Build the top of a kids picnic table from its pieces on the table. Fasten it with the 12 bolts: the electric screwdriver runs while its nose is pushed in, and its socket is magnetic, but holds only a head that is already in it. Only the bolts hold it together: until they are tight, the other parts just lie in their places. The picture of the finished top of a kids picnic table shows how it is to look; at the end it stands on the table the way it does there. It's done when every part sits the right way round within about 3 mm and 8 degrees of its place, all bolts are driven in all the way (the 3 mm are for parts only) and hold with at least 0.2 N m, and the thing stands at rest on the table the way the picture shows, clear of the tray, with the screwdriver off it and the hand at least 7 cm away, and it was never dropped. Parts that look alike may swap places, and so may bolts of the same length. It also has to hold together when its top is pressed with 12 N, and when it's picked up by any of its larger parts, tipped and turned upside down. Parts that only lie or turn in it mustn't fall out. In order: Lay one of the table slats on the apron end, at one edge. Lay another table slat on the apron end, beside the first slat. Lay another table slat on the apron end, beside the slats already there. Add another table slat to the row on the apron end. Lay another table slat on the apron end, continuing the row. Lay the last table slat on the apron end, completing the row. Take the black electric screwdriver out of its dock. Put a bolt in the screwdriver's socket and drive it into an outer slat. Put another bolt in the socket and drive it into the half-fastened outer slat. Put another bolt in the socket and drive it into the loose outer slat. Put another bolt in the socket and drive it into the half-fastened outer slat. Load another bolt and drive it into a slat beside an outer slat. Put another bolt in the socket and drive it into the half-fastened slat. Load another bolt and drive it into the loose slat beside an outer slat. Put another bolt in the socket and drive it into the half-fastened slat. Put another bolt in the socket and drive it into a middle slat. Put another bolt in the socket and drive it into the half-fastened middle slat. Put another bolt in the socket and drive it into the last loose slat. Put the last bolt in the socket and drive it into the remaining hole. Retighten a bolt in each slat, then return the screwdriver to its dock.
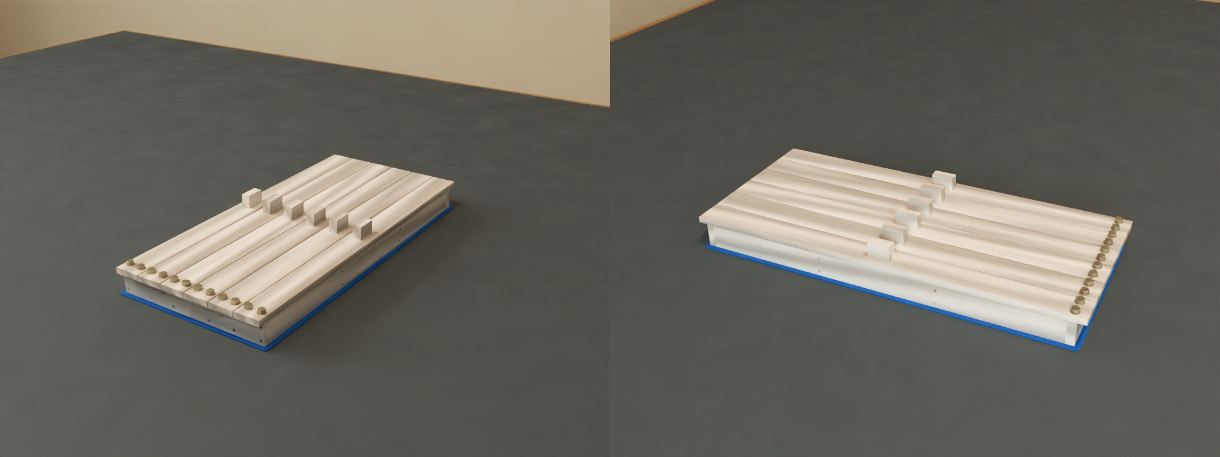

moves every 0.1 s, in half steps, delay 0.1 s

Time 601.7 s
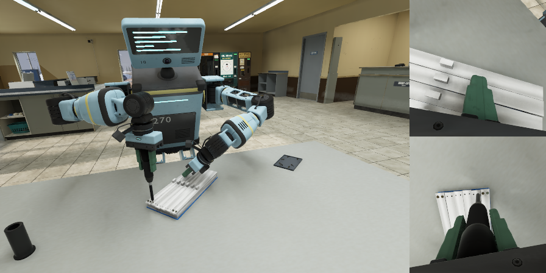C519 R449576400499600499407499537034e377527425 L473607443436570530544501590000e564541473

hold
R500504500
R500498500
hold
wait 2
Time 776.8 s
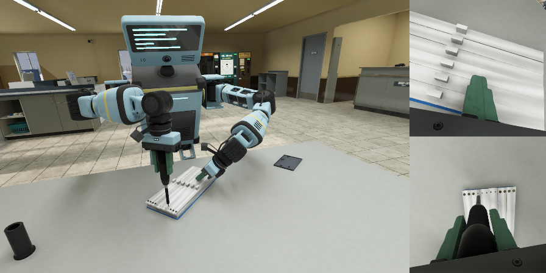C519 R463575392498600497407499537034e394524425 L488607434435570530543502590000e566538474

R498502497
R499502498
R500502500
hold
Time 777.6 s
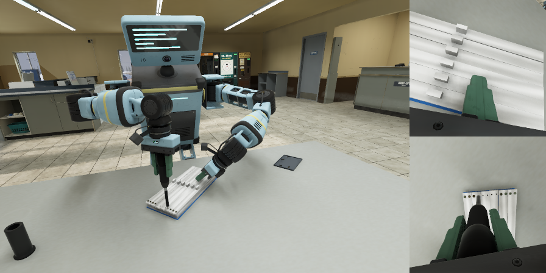C519 R463577391498600497407499537034e394525425 L488607434435570530543502590000e566538474

R500502500
R500504500
R500504500
hold
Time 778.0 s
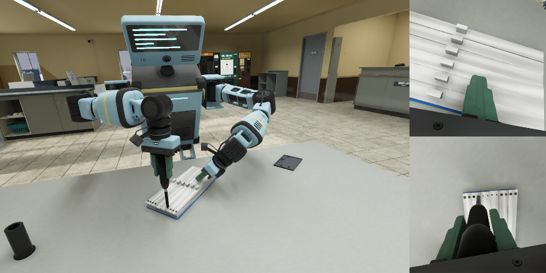C519 R463578391498600497407499537034e394526425 L488607434435570530543502590000e566538474

R498502501
R498502501
R500504500
R500498500500500500500
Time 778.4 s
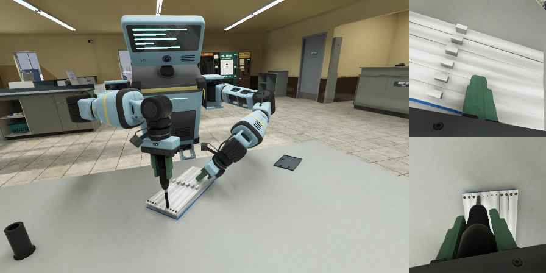C519 R463578391498600497407499537034e394526425 L488607434435570530543502590000e566538474

hold
hold
hold
hold
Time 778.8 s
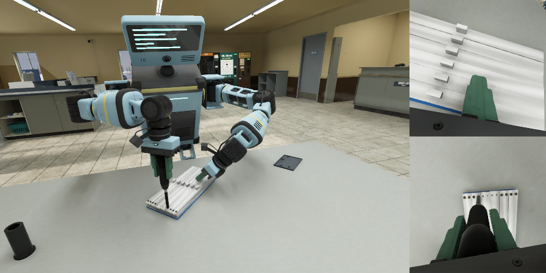C519 R463578391498600497407499537034e394526425 L488607434435570530543502590000e566538474

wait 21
R500500500 L500502500
L500504500
L500504500
L500504500
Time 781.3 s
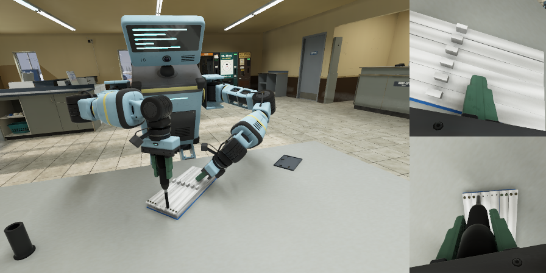C519 R463578391498600497407499537034e394526425 L488608434435570530543502590000e566538474

L500504500
hold
L501504502
hold
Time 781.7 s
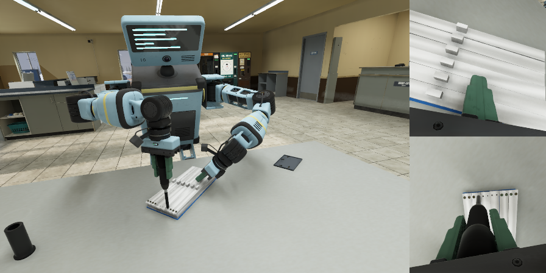C519 R463578391498600497407499537034e394526425 L488608434435570530543502590000e565538474

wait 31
R500502500
R500506500
R500508500
R500510500 L500504500
hold
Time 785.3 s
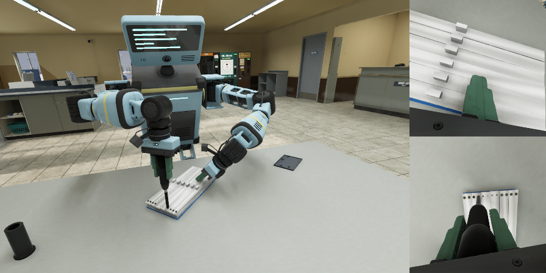C519 R463579391498600497407499537034e394526425 L488608434435569530543502590000e566538474

R500510500
hold
R500510500
R500510500
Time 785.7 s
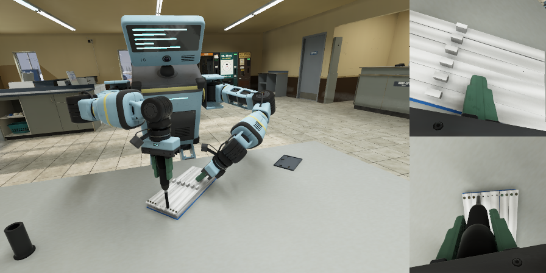C519 R463579391498600497407499537034e394526425 L488608434435569530543502590000e565538474

hold
R500510500
R500512500
hold
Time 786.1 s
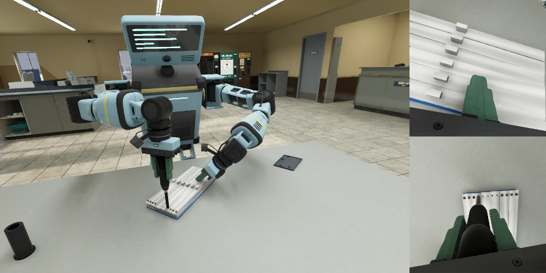C519 R463579391498600496407499537034e394526425 L488608434435569530543502590000e565538474

hold
hold
hold
R500512500
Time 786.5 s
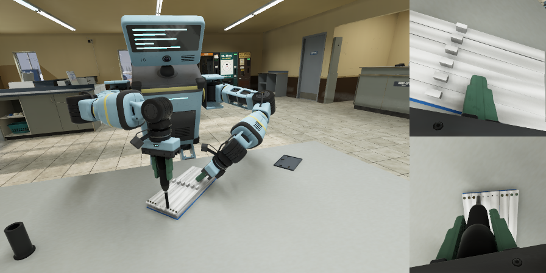C519 R463579391498600496407499537034e394527425 L488608434435569530543502590000e565538474

hold
hold
hold
hold
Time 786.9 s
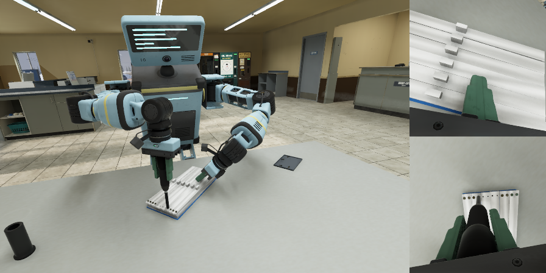C519 R463580391498600496407499537034e394527425 L488608434435569530543502590000e565538474

R500512500
hold
hold
hold
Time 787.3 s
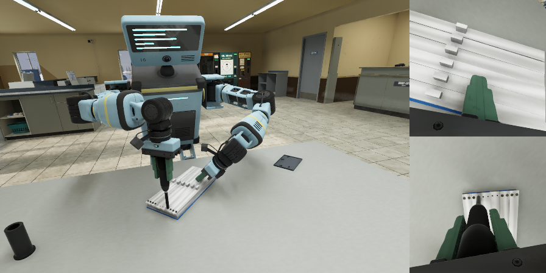C519 R463580391498600496407499537034e394527425 L488608434435569530543502590000e565538474

hold
hold
R500512500
hold
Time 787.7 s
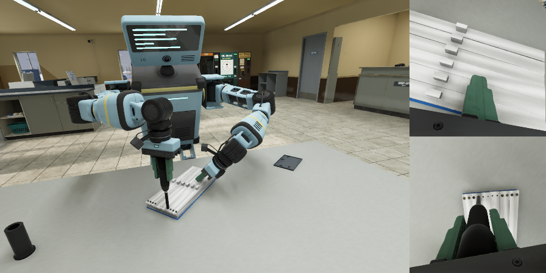C519 R463580391498600496407499537034e394527425 L488608434435569530543502590000e565538474

hold
R500512500
hold
hold
